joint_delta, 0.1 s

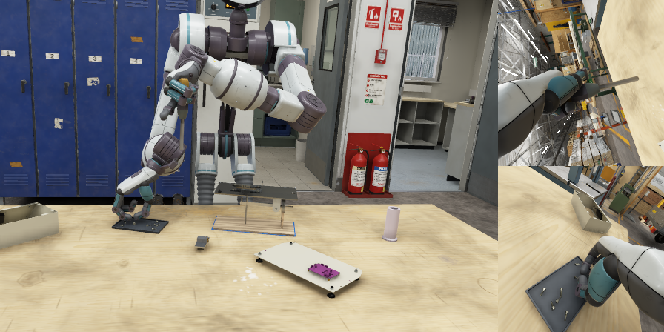R joints 25 13 -3 105 -24 -102 82, 617 -387 13, 11 1 -99, 10 -99 0, 0, tips 24 46 133, 27 71 135, 9 54 93. L joints 79 1 -67 95 -7 -84 -8, 789 -211 400, 77 49 -40, -55 83 -5, 0, tips 85 -118 98, 31 -41 86, 8 -44 69. Torso joints 518. Base. Camera 1966 -312 532, -95 20 -24, 19 98 6

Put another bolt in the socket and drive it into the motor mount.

R497497499489499518508500t500500500i500500500m500500500 L500500502500502499500500t499500501i500499494m500495499
